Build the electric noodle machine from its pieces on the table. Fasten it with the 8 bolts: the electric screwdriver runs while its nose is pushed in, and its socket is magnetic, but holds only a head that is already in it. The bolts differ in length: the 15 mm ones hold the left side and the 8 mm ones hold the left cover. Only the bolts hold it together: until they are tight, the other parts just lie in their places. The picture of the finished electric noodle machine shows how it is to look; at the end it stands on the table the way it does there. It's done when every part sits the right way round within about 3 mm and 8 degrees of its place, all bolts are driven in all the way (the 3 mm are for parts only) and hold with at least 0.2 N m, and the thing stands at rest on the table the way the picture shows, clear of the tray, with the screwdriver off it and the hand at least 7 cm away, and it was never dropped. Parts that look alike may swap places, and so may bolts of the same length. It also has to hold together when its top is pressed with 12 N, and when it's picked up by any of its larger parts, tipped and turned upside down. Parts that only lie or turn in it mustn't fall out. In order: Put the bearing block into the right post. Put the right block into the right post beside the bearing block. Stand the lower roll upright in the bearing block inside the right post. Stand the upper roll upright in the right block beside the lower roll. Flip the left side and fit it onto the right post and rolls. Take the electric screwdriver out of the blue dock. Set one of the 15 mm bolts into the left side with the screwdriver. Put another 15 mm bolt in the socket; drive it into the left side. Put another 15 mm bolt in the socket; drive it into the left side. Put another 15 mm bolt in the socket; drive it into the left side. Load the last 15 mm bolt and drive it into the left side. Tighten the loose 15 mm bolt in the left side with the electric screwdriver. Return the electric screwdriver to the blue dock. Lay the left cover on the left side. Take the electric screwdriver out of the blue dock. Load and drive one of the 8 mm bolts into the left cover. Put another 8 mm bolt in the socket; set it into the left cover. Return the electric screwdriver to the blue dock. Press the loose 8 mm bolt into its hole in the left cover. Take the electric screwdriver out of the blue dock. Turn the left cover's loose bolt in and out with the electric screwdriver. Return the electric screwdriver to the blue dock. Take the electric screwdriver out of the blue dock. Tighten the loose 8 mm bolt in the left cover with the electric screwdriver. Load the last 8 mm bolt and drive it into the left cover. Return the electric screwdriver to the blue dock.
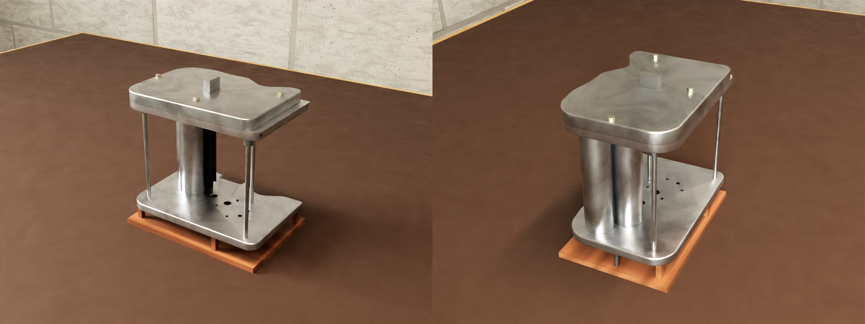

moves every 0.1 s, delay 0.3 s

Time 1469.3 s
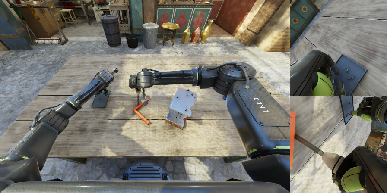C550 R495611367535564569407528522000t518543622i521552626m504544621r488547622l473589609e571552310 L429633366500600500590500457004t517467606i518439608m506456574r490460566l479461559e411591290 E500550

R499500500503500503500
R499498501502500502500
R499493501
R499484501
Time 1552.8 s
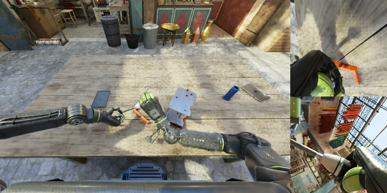C550 R499599333475515596445417499000t515543622i521549625m504544621r488547622l473589609e600603272 L471620323553530579460427555000t518461606i519449608m506455563r490457556l478459551e375562266 E500550

hold
hold
hold
hold
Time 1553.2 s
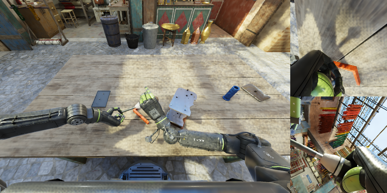C550 R499599333475515596445417499000t515543622i521549625m504544621r488547622l473589609e600603272 L471620323553530579460427555000t518461606i519449608m506455563r490457556l478459551e375562266 E500550

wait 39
Li501505497
hold
hold
hold
hold
hold
hold
hold
hold
hold
L501499499500499501500
L501498499498496504500
L501498499495493506500
L502498499494491507500
L502498499495491507500
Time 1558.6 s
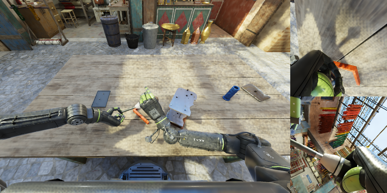C550 R499599333475515596445417499000t515543622i521549625m504544621r488547622l473589609e600603272 L471620323552530580460427554000t518461606i519449608m506455563r490457556l478459551e375562266 E500550

hold
hold
L500498499
hold
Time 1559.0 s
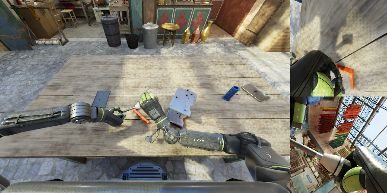C550 R499599333475515596445417499000t515543622i521549625m504544621r488547622l473589609e600603272 L471620323540541582460427555000t518461606i519449608m506455563r490457556l478459551e377563270 E500550

hold
Lt499496498
hold
hold
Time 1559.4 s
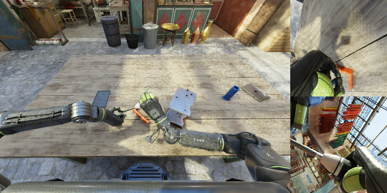C550 R499599333475515596445417499000t515543622i521549625m504544621r488547622l473589609e600603272 L470620323538541583460427555000t518461606i519449608m506455563r490457556l478459551e377563270 E500550

Lt500496498
hold
hold
hold
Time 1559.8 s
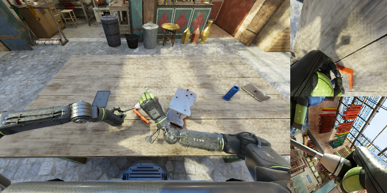C550 R499599333475515596445416499000t515543622i521549625m504544621r488547622l473589609e600603272 L470620323538541583460427555000t517461606i519449608m506455563r490457556l478459551e377563270 E500550

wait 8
L501499499500499501500
L501498499498496503500
L501498498496493506500
L501498498495492507500
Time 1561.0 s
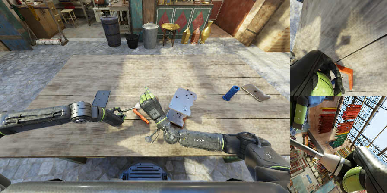C550 R499599333475515596445417499000t515543622i521549625m504544621r488547622l473589609e600603272 L470620323538541583460427555000t517461606i519449608m506455563r490457556l478459551e377564271 E500550

L501498499495492507500
L500498499497494504500
hold
hold
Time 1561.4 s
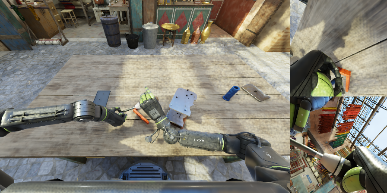C550 R499599333475515596445416499000t515543622i521549625m504544621r488547622l473589609e600603272 L470620323529548583461427556000t517461606i519449608m506455563r490457556l478459551e380564275 E500550

hold
hold
hold
hold
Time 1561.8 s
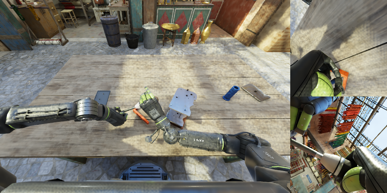C550 R499599333475515596445416499000t515543622i521549625m504544621r488547622l473589609e600603272 L470620323522551583460427556000t517461606i519449608m506455563r490457556l478459551e381564277 E500550

hold
hold
hold
hold
hold
